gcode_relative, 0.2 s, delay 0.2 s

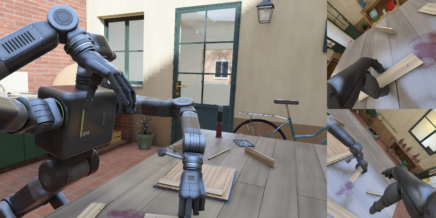R 399 -257 1114, 1 1 -100, 94 34 1, 96, tips 15 -12 123, 21 106 124, 4 106 125, -13 107 122, -28 104 102. L 553 -97 777, 0 0 -100, -34 94 0, 52, tips 15 -14 125, 23 -80 125, 6 -81 125, -10 -40 66, -21 -39 60. Base. Camera 796 -735 1198, -45 88 -14, 89 46 3

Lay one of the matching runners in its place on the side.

T2 G91 G1 X-0.1 Y-0.3 Z2.3 A0.0 B0.0 C0.0 S51.7
